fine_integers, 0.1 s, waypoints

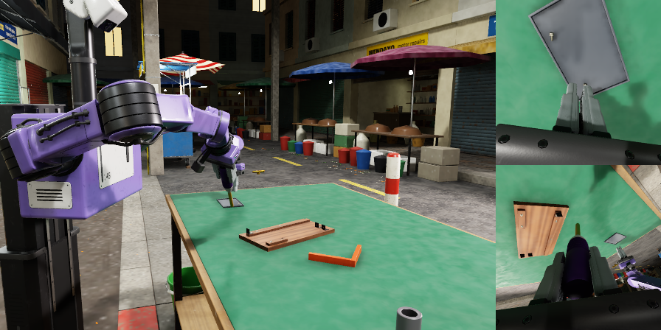R 404 122 1006, 2 67 -74, -94 27 22, 31. L 317 780 819, -1 -1 -100, -98 21 1, 8. Base. Camera 603 -950 1203, -12 98 -15, 99 12 0
40406,12187,100594,-14724,21284,8071,3122,31717,78023,81919,19606,-24340,83,755,0,0,0

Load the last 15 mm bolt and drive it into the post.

40409,12130,100666,-14754,21293,8008,2165,30941,80346,79957,19705,-24358,-10,878,-5,1,-7
